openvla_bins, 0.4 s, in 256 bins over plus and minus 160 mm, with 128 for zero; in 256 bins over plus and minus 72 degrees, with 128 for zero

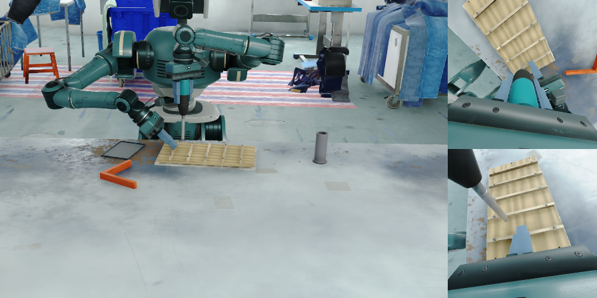R -166 -15 1920, 71 68 20, -7 35 -93, 0. L -133 -164 1889, -4 93 36, -76 21 -62, 38. Base. Camera 705, 3 -94 -35

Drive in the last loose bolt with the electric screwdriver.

128 128 128 128 128 128 0 118 141 86 128 128 128 64 128 128 128
